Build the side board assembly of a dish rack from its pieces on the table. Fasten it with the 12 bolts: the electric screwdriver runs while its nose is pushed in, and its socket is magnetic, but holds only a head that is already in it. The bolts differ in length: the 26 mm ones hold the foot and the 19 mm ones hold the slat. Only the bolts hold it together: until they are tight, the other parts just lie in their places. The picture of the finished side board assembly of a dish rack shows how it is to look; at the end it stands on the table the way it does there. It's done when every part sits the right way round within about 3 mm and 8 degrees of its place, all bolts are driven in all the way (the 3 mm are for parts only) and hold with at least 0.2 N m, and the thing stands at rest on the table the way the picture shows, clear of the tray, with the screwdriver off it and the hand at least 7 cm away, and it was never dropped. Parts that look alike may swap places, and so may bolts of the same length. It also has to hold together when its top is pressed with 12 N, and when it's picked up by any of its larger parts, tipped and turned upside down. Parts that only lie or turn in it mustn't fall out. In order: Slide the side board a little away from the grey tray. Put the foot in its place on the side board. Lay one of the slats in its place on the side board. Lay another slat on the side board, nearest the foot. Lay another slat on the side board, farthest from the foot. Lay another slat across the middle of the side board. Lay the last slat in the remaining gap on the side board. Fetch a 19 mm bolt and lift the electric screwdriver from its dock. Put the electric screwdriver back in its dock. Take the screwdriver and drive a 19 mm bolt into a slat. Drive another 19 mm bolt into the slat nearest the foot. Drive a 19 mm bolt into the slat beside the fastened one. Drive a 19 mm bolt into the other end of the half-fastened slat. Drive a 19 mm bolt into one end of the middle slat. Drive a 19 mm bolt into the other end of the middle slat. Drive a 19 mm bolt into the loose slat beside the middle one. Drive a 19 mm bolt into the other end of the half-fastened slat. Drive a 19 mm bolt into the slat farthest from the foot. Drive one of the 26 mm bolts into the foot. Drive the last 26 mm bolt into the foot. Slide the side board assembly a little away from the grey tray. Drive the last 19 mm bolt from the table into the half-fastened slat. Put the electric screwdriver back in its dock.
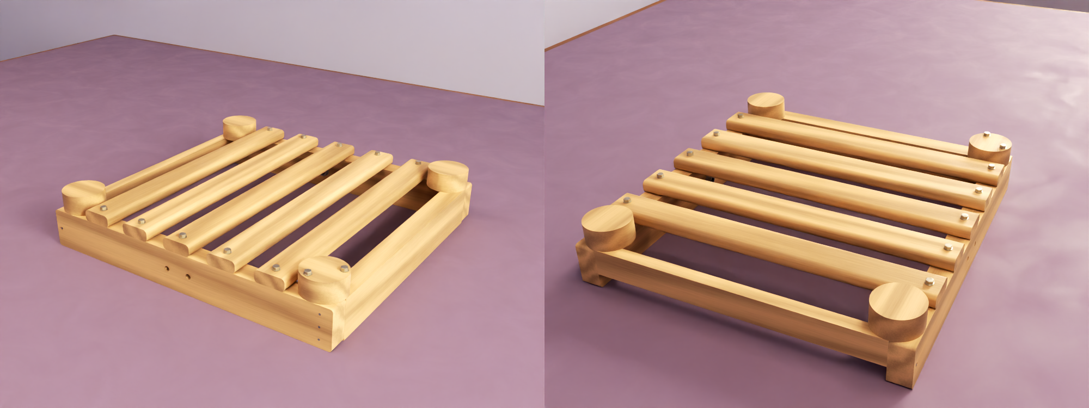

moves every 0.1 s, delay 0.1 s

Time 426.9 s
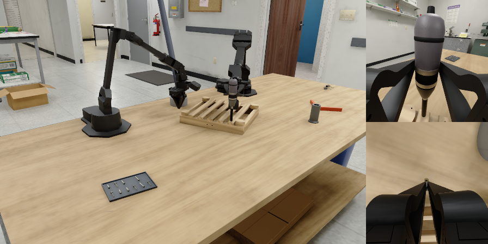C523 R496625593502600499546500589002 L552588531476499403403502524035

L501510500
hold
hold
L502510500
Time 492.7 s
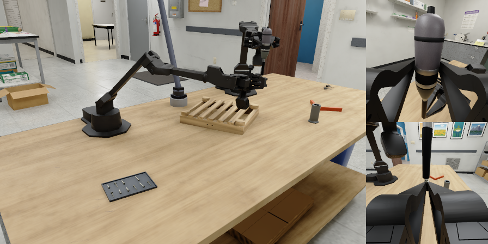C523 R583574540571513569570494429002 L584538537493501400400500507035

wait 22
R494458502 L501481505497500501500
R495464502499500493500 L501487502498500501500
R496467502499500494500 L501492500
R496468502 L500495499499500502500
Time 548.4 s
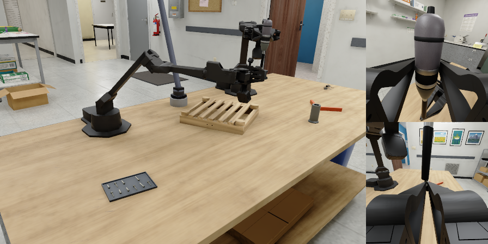C523 R583567542571507570570491429002 L584530538493496400401491508035

R477455492 L525475530472500530500
R473458491501500491500 L527481530473500528500
R471465492505500490500 L526486525478499521500
R471469494509501488500 L524487520484498513500
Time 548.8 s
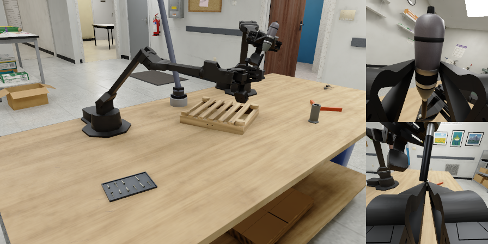C523 R578566540571505570570491429000 L590533543498472404409461513035

R473475496513503486500 L521485515489497506500
R477483497516507484500 L511483511
R481492493517512484500
R484495489516516484500
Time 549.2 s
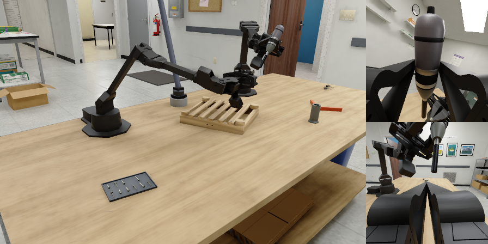C523 R573569538575486565565494424000 L595533545502467406410458513035

R487495487513516487500
R490490488509513490500
R492483492
hold
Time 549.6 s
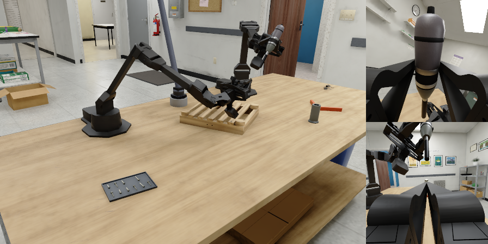C523 R571576534582474550552499415000 L595533545502467406410458513035

hold
hold
R495475502
hold
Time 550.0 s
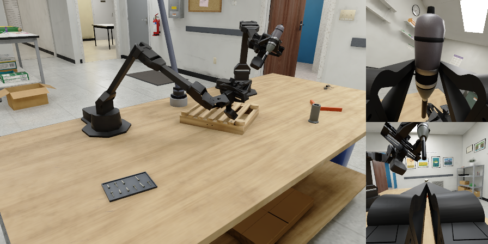C523 R571576533583474549551500414000 L595533545502467406410458513035

hold
hold
hold
hold
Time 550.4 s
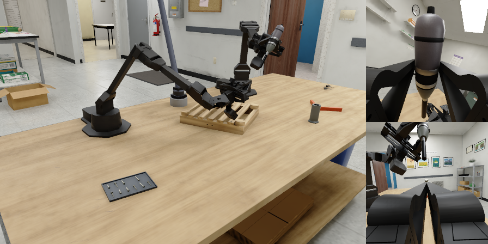C523 R571576533583474549551500414000 L595534545502467406410458513035

hold
hold
hold
hold
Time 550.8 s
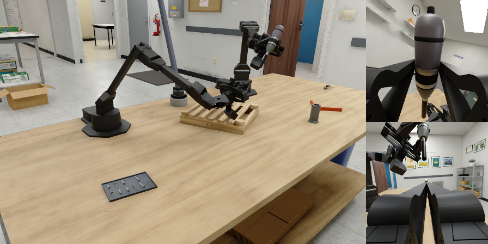C523 R571576533583474549551500414000 L595534545502467406410458513035

hold
hold
hold
hold
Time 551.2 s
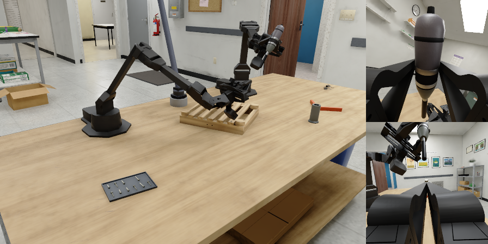C523 R571576533583474549551500414000 L595534545502467406410458513035

hold
hold
hold
hold
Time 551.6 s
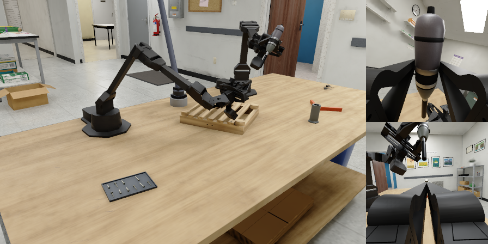C523 R571576533583474549551500414000 L595534545502467406410458513035

hold
hold
hold
hold
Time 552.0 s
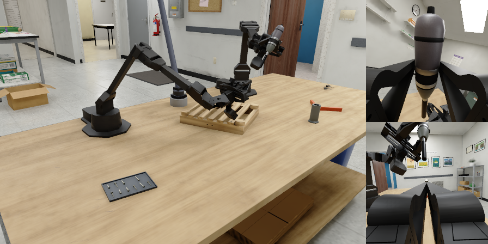C523 R571576533583474549551500414000 L595534545502467406410458513035

hold
hold
hold
hold
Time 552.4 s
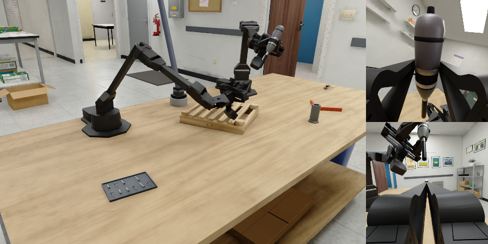C523 R571576533583474549551500414000 L595534545502467406410458513035

R498475506498498497500 L499485503498499498500
R502476510496496499500 L495490498501499494500
R508480516493492503500 L489495493505498487500
R515484520490489507500 L483498489509499480500
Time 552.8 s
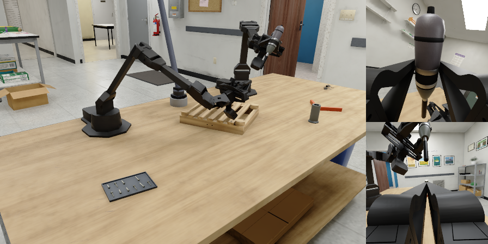C523 R571576535582477553554500416000 L594535544501471404408463510035

R521494521488488512500 L478503487512499475500
R525507518485489515500 L475505487513500472500
R525516513485492516500 L476506490512501475500
R523520508485495515500 L480506492509502480500
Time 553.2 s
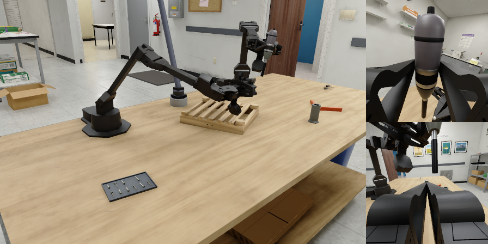C523 R578578541576498564564500424000 L587541539496489401401490505035

R519517504488498511500 L486505496505502487500
R514511501491500507500 L491504498
R509503500 L495500500
R506496500497500500500 L497497501
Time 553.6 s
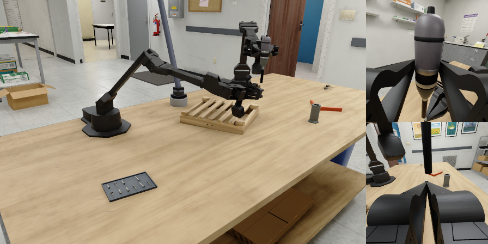C523 R583585541575514565566500425000 L584547538493496400400500507035

L498495502
hold
hold
R501488501
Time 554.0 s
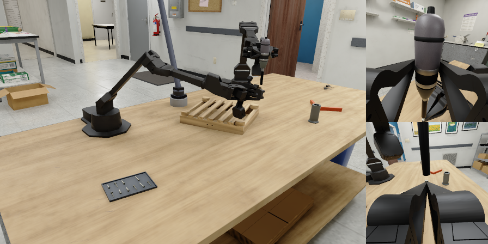C523 R583586541574515565566500425000 L584548537493496400400500507035

hold
hold
hold
hold
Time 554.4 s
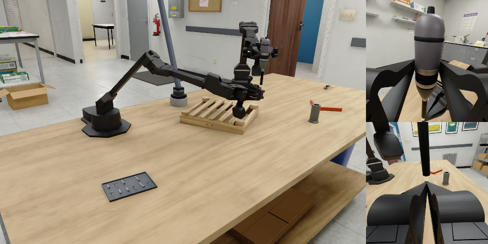C523 R583586541574515565566500425000 L584548537493496400400500507035

hold
hold
hold
hold
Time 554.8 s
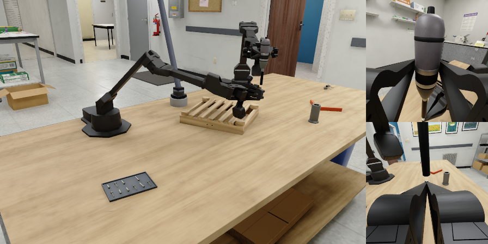C523 R583586541574515565566500425000 L584548537493496400400500507035

hold
hold
hold
hold
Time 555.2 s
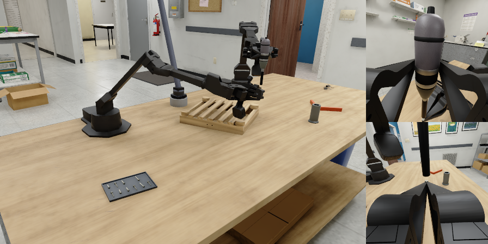C523 R583586541574515565566500425000 L584548537493496400400500507035

hold
hold
hold
hold
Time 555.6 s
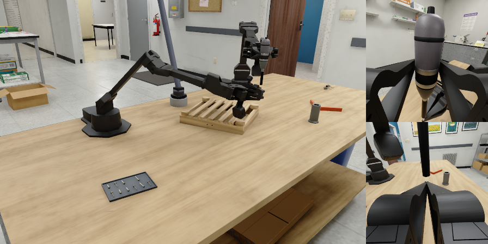C523 R583586541574515565566500425000 L584548537493496400400500507035

hold
hold
hold
hold
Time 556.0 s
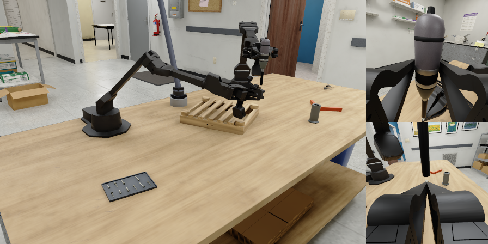C523 R583586541574515565566500425000 L584548537493497400400500507035

hold
hold
hold
L499488502497500500500
